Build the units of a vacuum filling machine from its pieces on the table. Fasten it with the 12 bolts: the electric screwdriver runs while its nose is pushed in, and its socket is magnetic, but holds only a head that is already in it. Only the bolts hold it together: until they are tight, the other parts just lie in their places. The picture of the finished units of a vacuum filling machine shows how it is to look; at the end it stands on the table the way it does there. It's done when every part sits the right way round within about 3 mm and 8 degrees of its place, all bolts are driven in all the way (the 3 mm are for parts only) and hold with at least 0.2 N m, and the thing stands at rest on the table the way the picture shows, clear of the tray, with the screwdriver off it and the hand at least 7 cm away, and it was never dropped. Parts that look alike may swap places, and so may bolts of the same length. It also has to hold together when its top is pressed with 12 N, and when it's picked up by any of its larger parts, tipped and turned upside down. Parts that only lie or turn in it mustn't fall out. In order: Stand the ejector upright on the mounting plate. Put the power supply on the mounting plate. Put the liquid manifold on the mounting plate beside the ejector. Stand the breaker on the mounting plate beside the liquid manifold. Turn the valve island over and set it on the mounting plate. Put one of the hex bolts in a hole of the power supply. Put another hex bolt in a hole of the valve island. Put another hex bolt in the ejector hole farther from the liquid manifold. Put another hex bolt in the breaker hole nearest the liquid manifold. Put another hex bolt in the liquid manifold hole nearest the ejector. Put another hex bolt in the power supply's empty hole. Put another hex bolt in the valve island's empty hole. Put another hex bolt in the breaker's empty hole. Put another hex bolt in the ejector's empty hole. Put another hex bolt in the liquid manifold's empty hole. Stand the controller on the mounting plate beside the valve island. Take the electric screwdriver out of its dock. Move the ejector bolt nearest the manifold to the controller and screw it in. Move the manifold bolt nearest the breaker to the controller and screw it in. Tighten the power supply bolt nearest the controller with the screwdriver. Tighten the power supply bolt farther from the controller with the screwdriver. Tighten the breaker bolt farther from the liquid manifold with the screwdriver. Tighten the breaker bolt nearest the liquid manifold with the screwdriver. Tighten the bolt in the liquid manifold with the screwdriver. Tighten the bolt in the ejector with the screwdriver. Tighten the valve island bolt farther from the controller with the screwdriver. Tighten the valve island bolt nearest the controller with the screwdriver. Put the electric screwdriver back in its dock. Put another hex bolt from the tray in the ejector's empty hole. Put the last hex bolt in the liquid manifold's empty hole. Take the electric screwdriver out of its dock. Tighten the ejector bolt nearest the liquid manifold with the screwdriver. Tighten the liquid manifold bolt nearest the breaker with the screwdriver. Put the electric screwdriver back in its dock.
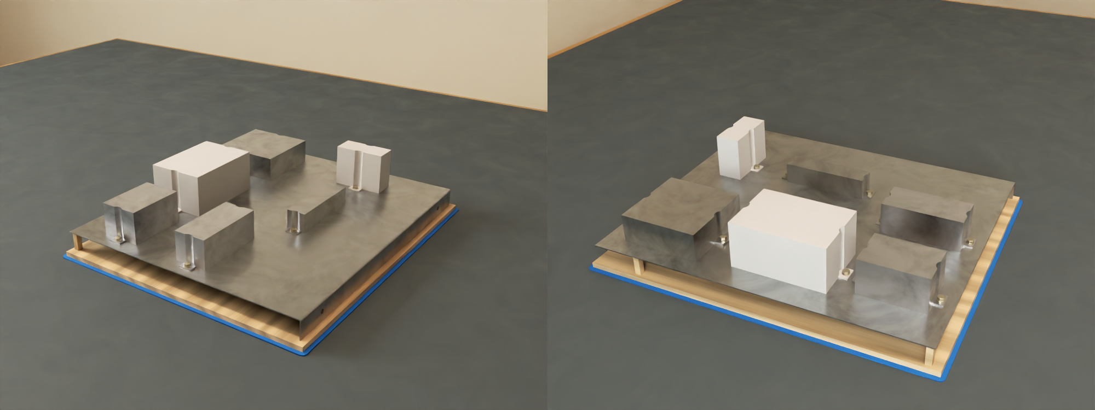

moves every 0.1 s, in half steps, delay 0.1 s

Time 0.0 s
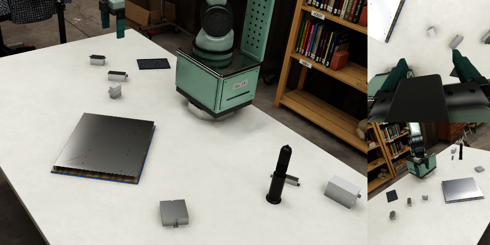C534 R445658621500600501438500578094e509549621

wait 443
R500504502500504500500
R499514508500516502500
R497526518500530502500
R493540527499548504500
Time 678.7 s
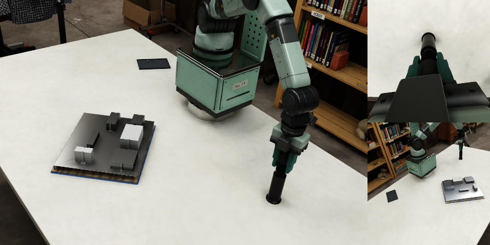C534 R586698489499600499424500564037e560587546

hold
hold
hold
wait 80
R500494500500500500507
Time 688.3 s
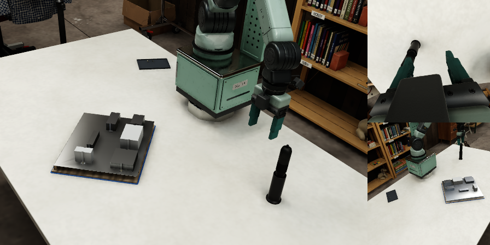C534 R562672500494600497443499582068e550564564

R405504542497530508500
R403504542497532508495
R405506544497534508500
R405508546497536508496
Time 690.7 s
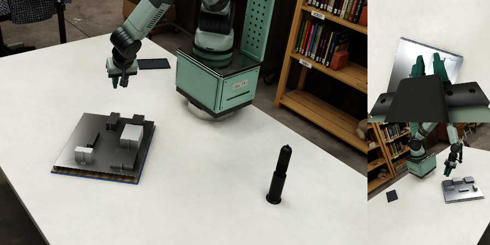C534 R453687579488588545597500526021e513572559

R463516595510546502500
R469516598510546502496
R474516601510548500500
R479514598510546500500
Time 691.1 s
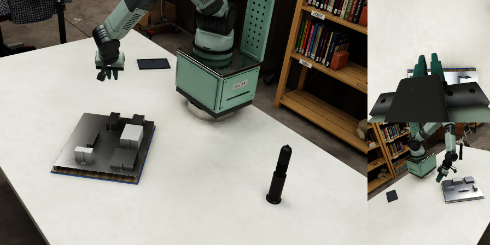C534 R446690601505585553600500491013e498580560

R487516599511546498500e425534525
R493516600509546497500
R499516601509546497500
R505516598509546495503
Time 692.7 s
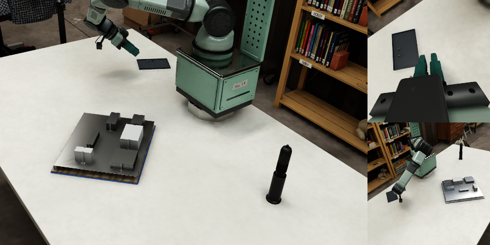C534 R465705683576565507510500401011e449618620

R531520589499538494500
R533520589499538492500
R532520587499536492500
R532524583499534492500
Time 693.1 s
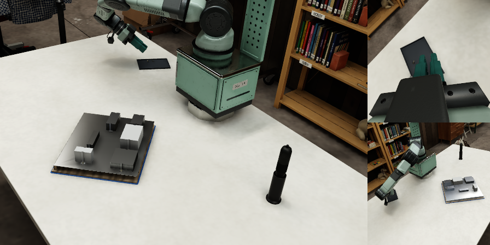C534 R473710702578560485481499402011e451631647

R528536562499526494500
R522542538500518498500
R515540517
R508530503500502500500
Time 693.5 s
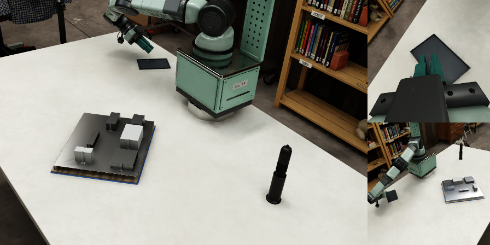C534 R478717711577558473467500406011e457641662

R502516498
hold
hold
hold
hold
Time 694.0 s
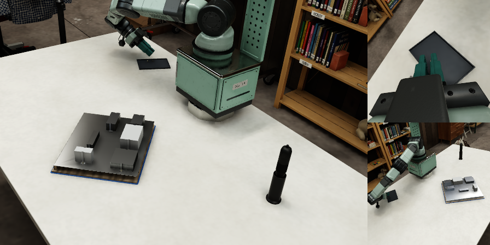C534 R478719711577558473467500406011e458643662

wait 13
R500502500
R507514497
R513526494500500498500
R513528494
R509524495
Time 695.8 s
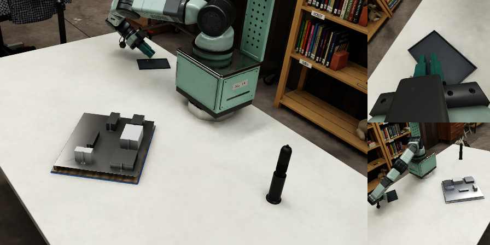C534 R480723710578557473467500406011e458645662

R506516499
R502512500
hold
R500502500
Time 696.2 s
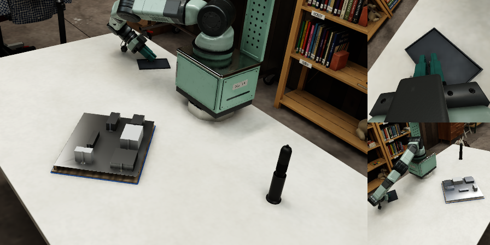C534 R481727710578557473467500406011e458647662

hold
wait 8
R500500500500500500497
hold
hold
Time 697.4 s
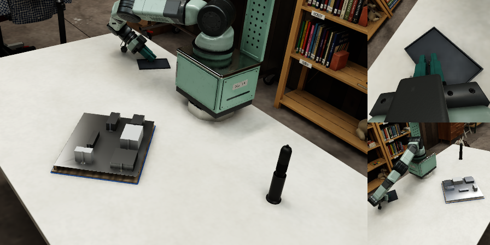C534 R481727710578557473467500406007e458647662

R500500500500500500497
hold
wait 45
R500498500
R500484500
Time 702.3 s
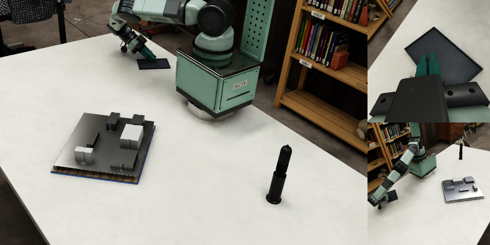C534 R481727710578557473467500406006e458647662

R498468498500498500500
R493458484500486502500
R489456470501472506500
R480466452500456510500
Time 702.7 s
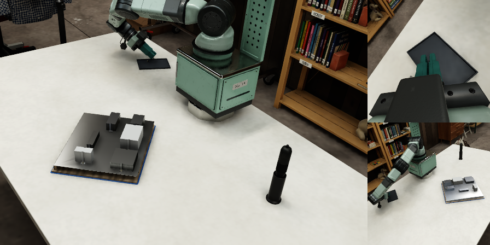C534 R480720708578558479474500403006e453638653

R472478438498442514500
R467484433498436514500
R465484433498434514500
R463488435496434513500
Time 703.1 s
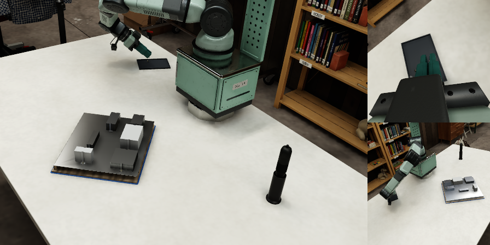C534 R474715695574566511517498401006e448623624

R459490434496434513500e518432385
R456490438494434513500
R454490439490434512500
R455492442490436510500
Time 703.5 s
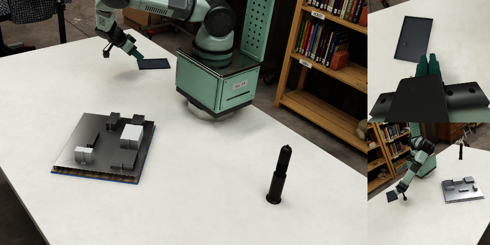C534 R464713681553574541562498422006e453609602

R456494440488436510500
R456494438486436508500
R458494438487436506500
R459496434485434505500
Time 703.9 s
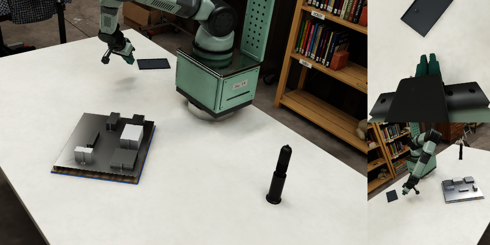C534 R455711668525581552592497461006e461598590

R465496433485436504500
R467496431486436502500
R470496426484436499500
R476496427484436497500
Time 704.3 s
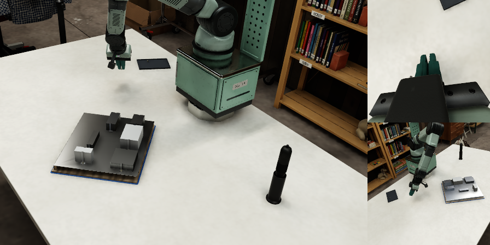C534 R447710652497588548599498510006e468588587

R476496425485434495500
R480496426487436494500
R487496425487436492500
R491496423488436490500
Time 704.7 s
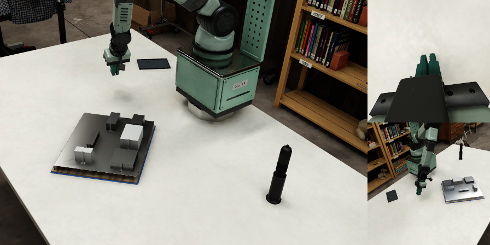C534 R442710636481593533583497556006e473580590

R493496422488436488500
R497498422490434488500
R503498423492434488500
R509500424494436487500
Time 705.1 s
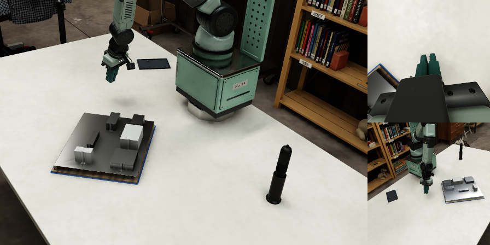C534 R441709619477596514545497589006e475574596

R509500424495436485500
R513500425497436483500
R516498430499436484500
R519500428501436484500
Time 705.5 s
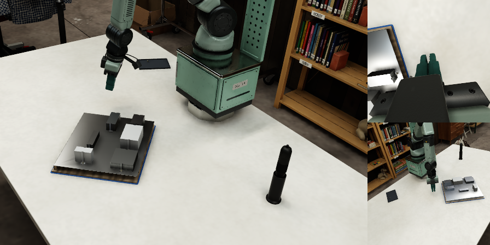C534 R443709602485599502498497600006e475572604

R521500428503436484500e483508542
R521502426504434487500
R517502426504434487500
R515504423506436487500
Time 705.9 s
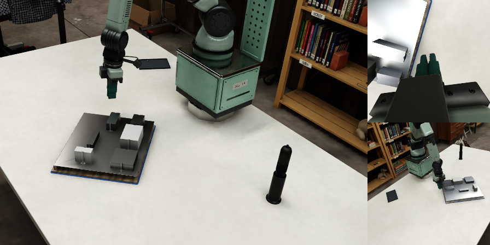C534 R447709586495600500450497587006e471575609

R510504420510436488500
R508506416512434490500
R504506416512436492500e476544463
R503508415512436492500
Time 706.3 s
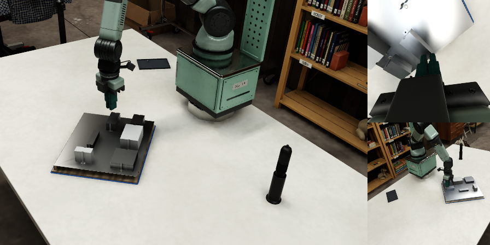C534 R449710569502600507415498552006e465583604

R503514421512440492500
R501528445509456495500
R502542468505472497500
R500542490502488498500
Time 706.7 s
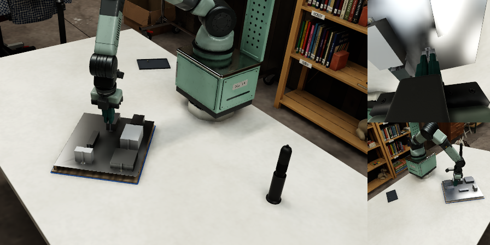C534 R449714555502599516401500516006e462594594

R500536498500496500500
R500520502
hold
hold
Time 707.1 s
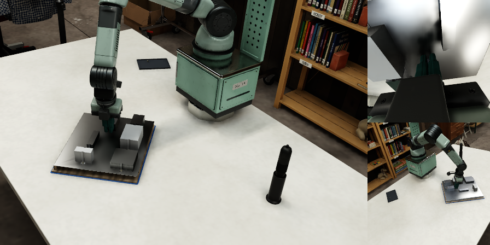C534 R449720554502599517401500513006e460597592

hold
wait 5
R500502500
R502506502
R501508504
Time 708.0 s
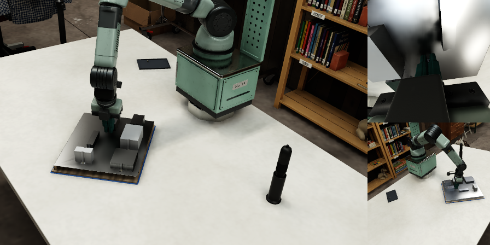C534 R450721554502599516401500513006e460598592

R501508504
hold
R500502500
hold
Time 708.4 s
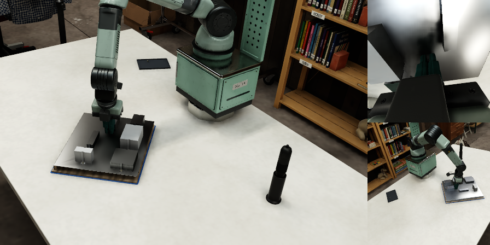C534 R450722555502599516401500513006e460598592

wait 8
R500502500
hold
R500502500
R500502500
R500504500
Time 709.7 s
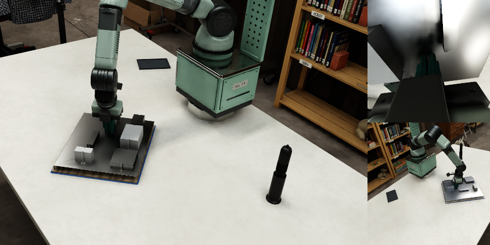C534 R450722555502599516401500513006e460599592

hold
R500502500
hold
R500502500
hold
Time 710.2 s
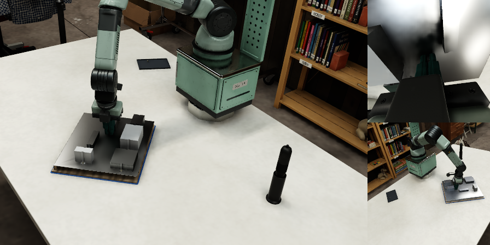C534 R450723555502599516401500513006e460599592

R500502500
R500502500
R500502500
R500504500
hold
R500502500
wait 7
R500502500500500500504
hold
hold
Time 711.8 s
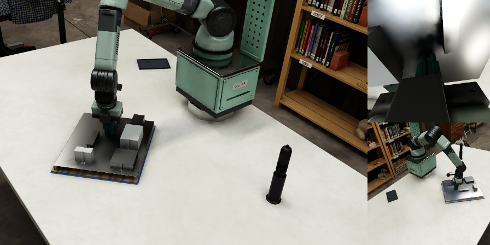C534 R450723555502599517401500513006e460599591

hold
hold
hold
hold
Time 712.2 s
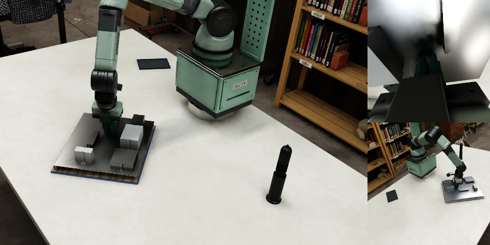C534 R450723555502599517401500513010e460599591

hold
hold
hold
hold
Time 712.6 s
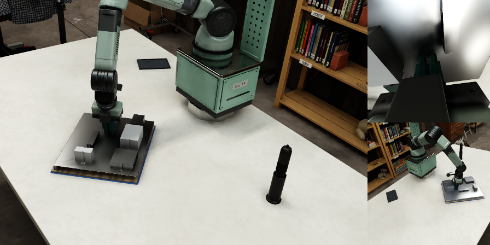C534 R450723555502599517401500513010e460599591

hold
hold
hold
hold
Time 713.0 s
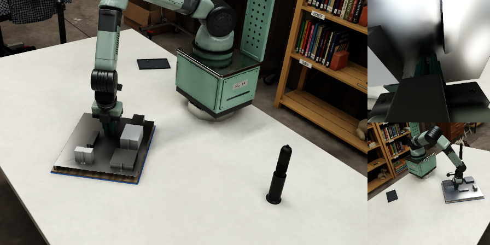C534 R450723555502599517401500513010e460599591

hold
hold
hold
hold
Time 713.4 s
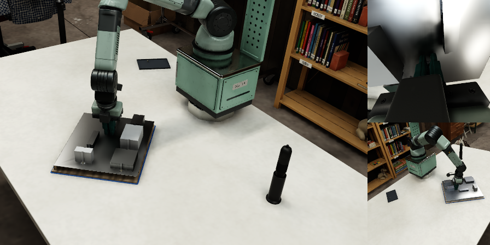C534 R450723555502599517401500513010e460599591

hold
hold
hold
hold
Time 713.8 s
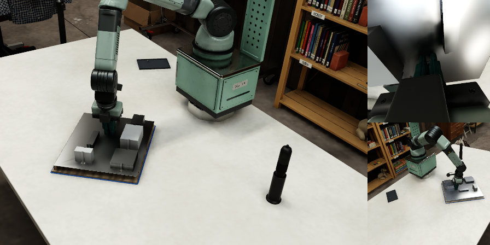C534 R450723555502599517401500513010e460599591

hold
hold
hold
hold
hold
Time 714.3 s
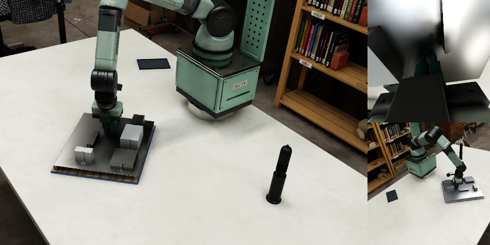C534 R450723555502599517401500513010e460599591

hold
hold
hold
hold
